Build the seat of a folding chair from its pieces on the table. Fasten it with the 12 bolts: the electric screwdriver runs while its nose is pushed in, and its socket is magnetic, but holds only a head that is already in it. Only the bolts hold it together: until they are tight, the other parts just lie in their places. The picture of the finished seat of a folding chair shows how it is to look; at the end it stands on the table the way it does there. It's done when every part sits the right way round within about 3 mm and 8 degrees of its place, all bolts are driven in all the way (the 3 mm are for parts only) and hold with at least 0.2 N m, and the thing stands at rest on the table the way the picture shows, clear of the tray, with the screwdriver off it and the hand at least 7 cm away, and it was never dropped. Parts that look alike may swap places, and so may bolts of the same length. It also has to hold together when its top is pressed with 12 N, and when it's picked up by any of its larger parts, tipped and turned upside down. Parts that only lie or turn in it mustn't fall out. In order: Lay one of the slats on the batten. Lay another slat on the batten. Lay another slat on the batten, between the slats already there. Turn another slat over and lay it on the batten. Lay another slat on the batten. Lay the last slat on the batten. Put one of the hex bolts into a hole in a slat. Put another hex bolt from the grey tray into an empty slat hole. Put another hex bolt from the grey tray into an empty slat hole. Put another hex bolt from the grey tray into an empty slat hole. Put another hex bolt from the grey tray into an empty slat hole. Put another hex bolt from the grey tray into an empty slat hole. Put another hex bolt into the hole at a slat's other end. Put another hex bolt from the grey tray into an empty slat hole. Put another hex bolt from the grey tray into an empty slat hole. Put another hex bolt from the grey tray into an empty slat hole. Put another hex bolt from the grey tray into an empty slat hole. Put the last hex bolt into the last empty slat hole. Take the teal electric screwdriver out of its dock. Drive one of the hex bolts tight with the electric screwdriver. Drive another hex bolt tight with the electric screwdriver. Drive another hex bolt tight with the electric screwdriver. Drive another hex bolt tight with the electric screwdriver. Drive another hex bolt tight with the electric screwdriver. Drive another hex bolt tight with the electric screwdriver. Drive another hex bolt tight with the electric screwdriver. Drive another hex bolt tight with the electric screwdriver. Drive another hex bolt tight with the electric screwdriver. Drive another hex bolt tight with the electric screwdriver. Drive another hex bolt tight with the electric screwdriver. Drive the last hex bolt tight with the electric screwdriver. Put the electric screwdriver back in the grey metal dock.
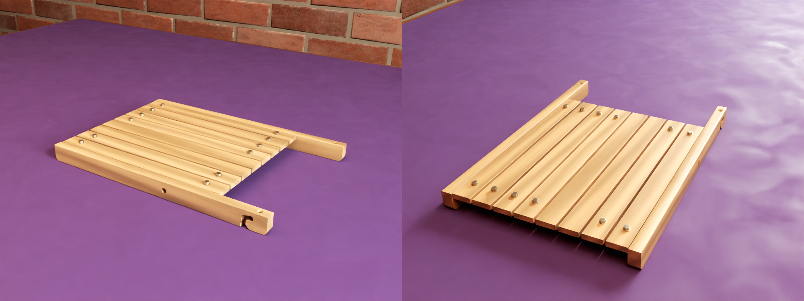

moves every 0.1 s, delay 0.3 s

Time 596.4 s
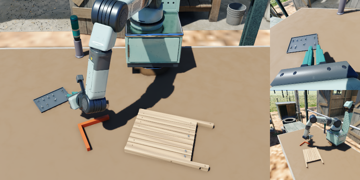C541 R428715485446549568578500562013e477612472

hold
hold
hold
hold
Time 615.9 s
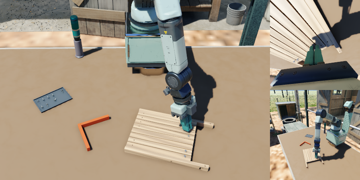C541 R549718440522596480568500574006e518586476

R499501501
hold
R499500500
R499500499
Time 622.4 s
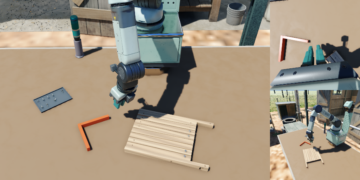C541 R478706462475593526572500570013e486578484

R452499514510501509500e487514496
R455500515509501509500
R454502516510501509500
R453504515510501509500
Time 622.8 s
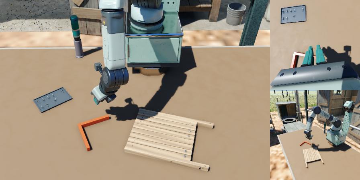C541 R457705468463584540573500568013e482583482

R452506514509501509500
R452508515509501509500
R456509514509500509500
R458510513509500509500
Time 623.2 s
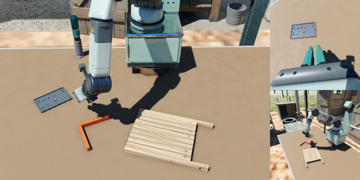C541 R437706474454572552574499567013e477591480

R462512511508501508500
R470512509507501506500e487530498
R479511506505500504500
R489510503
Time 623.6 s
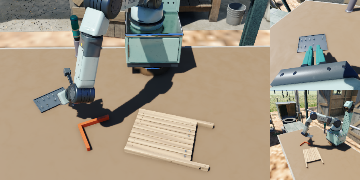C541 R417710480446558561575500566013e472604476

R495507502501500501500
hold
R500501500
hold
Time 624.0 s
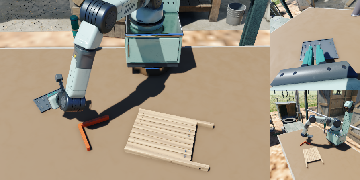C541 R407715483443549566576500565013e467615476

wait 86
R499501501
R497502503
R495503506500501500500
R492506510500502500500
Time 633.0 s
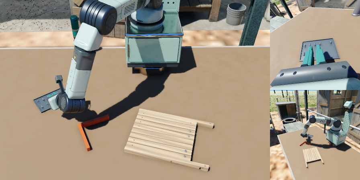C541 R407715484443549566576500565013e467616476

R489508512500502500500
R487508514500502500500
R487508514500502500500
R490508511500502500500
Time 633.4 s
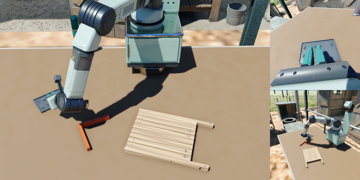C541 R405717486444549567577500564013e465618476

R494507507
R497505503
R499504501
R500503500
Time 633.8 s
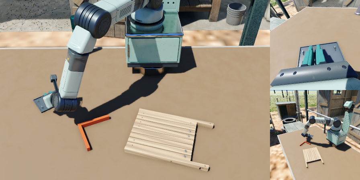C541 R399721492446549569579500561013e461621478

hold
hold
R501502500500500500487
hold
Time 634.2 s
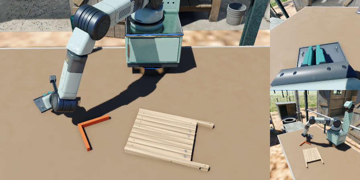C541 R398722493446548569579500561013e461623479

hold
hold
hold
hold
hold
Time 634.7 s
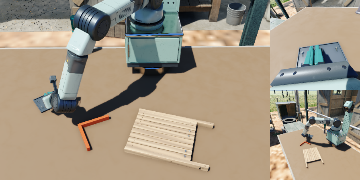C541 R399722492446548569579500561006e461623478

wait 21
R500501500
R500499499
R501496499
R501490500499500500500
R505486499498500499500
R512485496498499498500
R521484493496498496500
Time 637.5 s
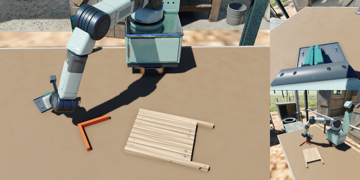C541 R399721492446548569579500561006e461622478

R531482491494498495500
R538482490493498494500
R542484488492497493500e515461506
R544485486491497492500
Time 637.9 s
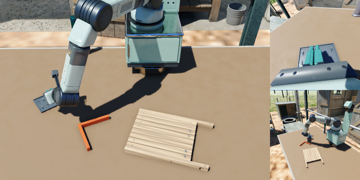C541 R404715491447553566578500563006e464612478

R545486486492497492500
R546489486492497492500
R546493486491497492500
R546495485491497491500
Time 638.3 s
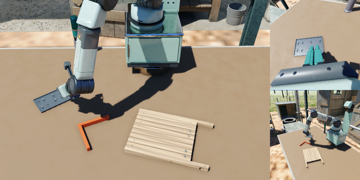C541 R422708486450566556575500566006e471595481

R546498485492497491500
R547500485492496491500e510485507
R545501486492496491500
R545501485491497491500
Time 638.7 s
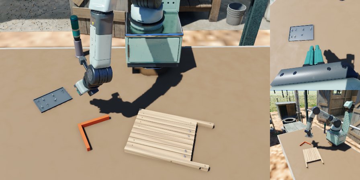C541 R442704479456578544571500570006e478583484

R546501485491497490500
R547501485492496490500
R547501485492496490500
R548500485492496490500
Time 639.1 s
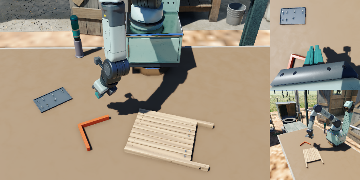C541 R462704473465588532567500574006e483577486

R548500484492496490500
R548500484493496490500
R547500485493497490500
R547501485492497490500e507500498
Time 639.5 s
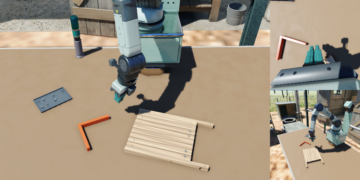C541 R483704467477595519563500578006e488573487

R548502484492496490500
R547502485493496490500
R548502486493497490500
R549504486493496489500
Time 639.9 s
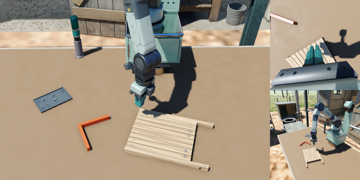C541 R504704460491599507558500581006e493572487

R546505485494496489500
R544505484494497489500
R545504484494497490500
R540505486494497491500
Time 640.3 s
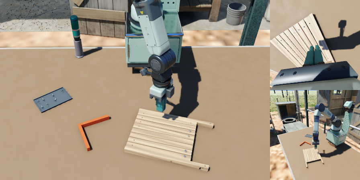C541 R526705454506600496553500585006e499574484

R531506489495497493500
R521507493497498495500
R511506496499499497500
R503505498
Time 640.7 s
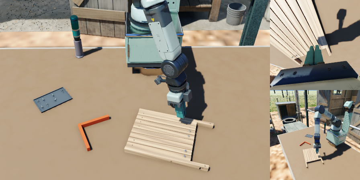C541 R545708447521597488549500587006e504578480

R500502500
hold
hold
hold
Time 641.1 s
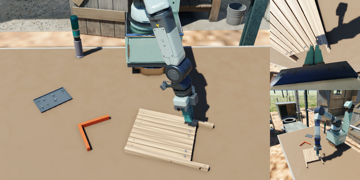C541 R551710445526596486548500588006e507582478

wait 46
R500501500
R500503500
R499507500
R499512501
R499514502
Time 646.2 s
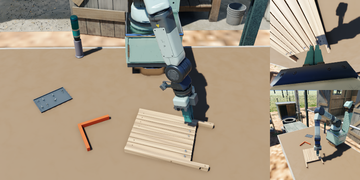C541 R550710445526596486548500588006e507582478

R500512501
R500509500
R500506500
R500503500
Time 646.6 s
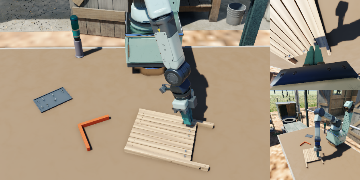C541 R550715445526596486548500588006e509585476

R500502500
R500503500
hold
hold
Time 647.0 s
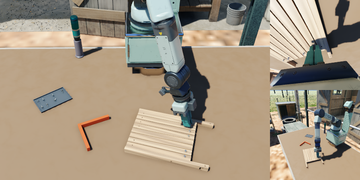C541 R550718445526596486548500588006e511586475

hold
R499500501
R499501500
R499501499
R500500499
R501500500
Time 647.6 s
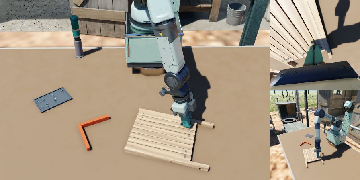C541 R550719446526596486548500588006e512587475

R500501500
hold
hold
hold
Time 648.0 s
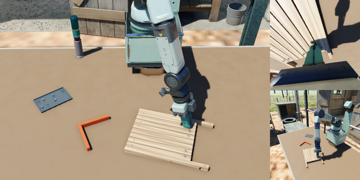C541 R550719445526596486548500588006e512587474

hold
hold
hold
hold
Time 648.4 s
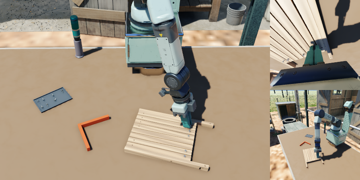C541 R550719445526596486548500588006e512587474

hold
hold
hold
hold
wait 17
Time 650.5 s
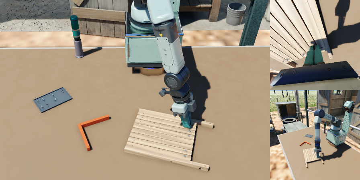C541 R550719445526596486548500588006e512587474

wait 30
R500501500499500500515
R500501500499500500507
R500500500500500500500
hold
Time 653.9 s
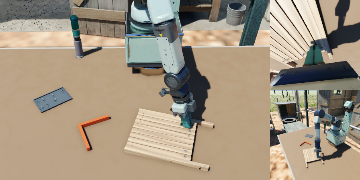C541 R550719445526596486548500588006e512587474

hold
R500498500
R500496500
R499493500
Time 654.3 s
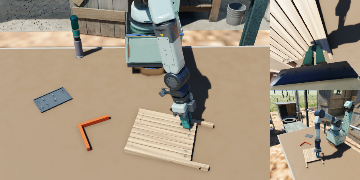C541 R550719445526596486548500588013e513587474

R497489501
R491487503501501502500
R484487505503502504500
R474488508504503507500
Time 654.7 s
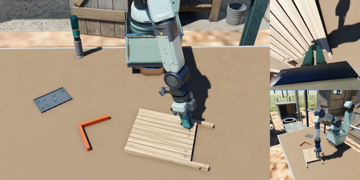C541 R550717445526596486548500588013e512586475

R463489511506504509500
R458490513507504510500
R454491514507505511500
R453493515507505511500e483492509
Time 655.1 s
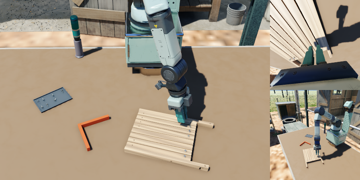C541 R542712448519597488550500587013e507581478

R452495515507505511500
R452497514508505511500
R451497515508505511500
R452498515508505510500
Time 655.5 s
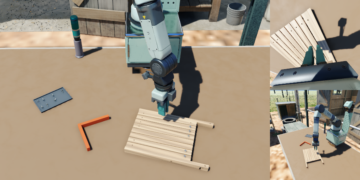C541 R523708454503600498556500583013e499576483

R455499514508505510500
R455499513509505510500
R454498514509506510500
R455498514509506510500
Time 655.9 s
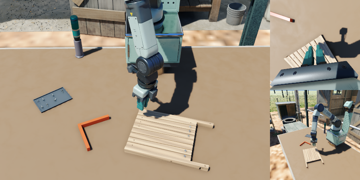C541 R502707460488599509562500578013e493575485

R454498514509505510500
R454499514509505510500
R454499514509505510500e487512496
R455499514510505509500
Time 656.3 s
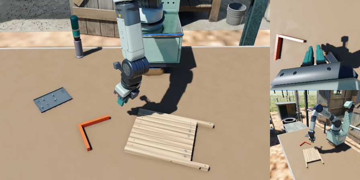C541 R482706466475594524569500573013e489576485

R455499514510505509500
R455500513510505509500
R455500513510504509500
R455502513510504508500
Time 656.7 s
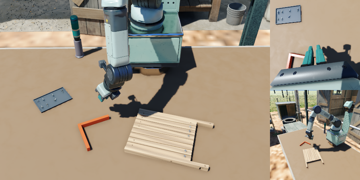C541 R462705472465585539574500567013e483581483

R455504514510505508500
R455506514511505508500
R457508513510505508500
R458510513510505507500
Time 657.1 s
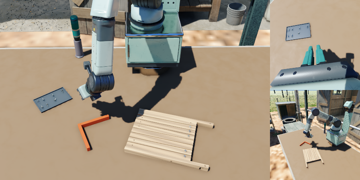C541 R442706478458573554579500562013e478589480

R460511511510504507500
R467511508508503505500
R475512505505502504500e486529501
R485510502503501503500
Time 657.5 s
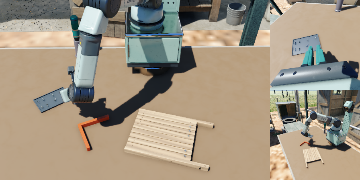C541 R422709484456558568584499555013e470604477

R493508500
R498504499
hold
hold
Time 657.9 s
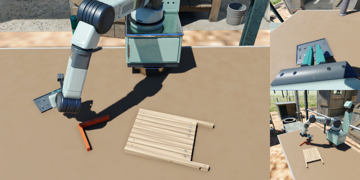C541 R411714486455549575586500551013e465617477

hold
hold
hold
hold
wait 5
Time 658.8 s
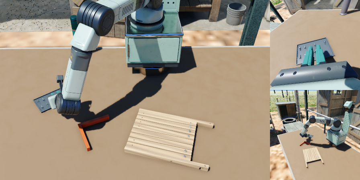C541 R410715486455549575586500552013e465618477

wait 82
R499500501
R498502503
R496503506
R493505510500499500500
R490507514
R490509516500499500500
R491509515
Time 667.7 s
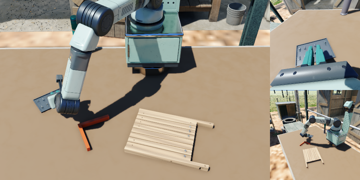C541 R409716488455549575586500552013e464618477

R492508513500499500500
R494507509
R496506505
R498504501
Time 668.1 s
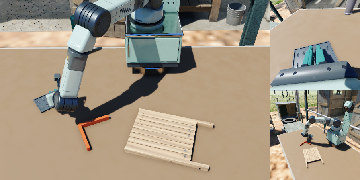C541 R405720494454549574585500553013e462620478

R499503500
R500502499
hold
hold
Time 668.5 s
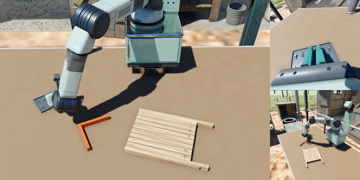C541 R403722496453549574585500553013e460622479

R500501500500500500487
hold
hold
hold
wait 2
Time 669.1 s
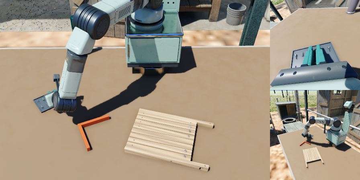C541 R403722496453548574585500553013e460622479

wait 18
R500500500
R501498500
R501494500
R501490499
R504486498499499499500
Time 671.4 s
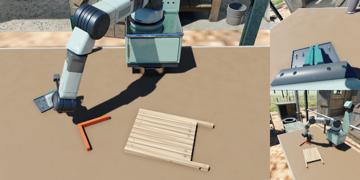C541 R403722496453549574585500553006e460622479

R511484495498499498500
R520483491496499497500
R530483488494498496500
R537483486492497495500
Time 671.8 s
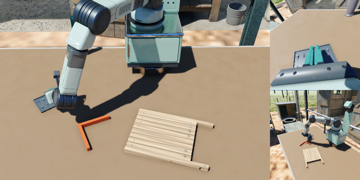C541 R405717495453550573584500554006e461618479

R541484484491497494500
R543485484491497493500
R544487483491497493500e514466508
R544490484491497493500
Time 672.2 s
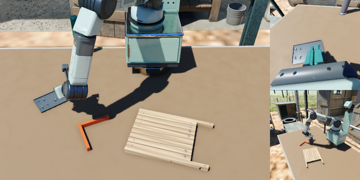C541 R418710490454560565582500558006e468603479

R544494486491497492500
R546496486490496492500
R547497484490496492500
R548498483491496492500
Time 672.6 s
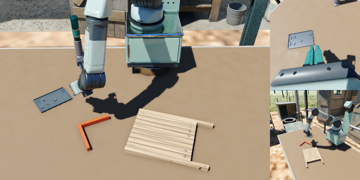C541 R438705483458573554579500562006e475589482

R549499481491497491500
R549500481491497491500
R550500482490496491500
R550501484490496490500
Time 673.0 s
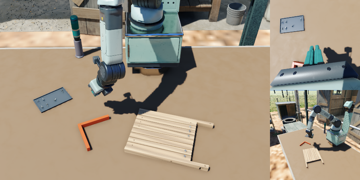C541 R459704476464584540575500567006e482580484

R549502484490496490500e508492504
R550501484491496490500
R550500487491496490500
R551500487491496490500
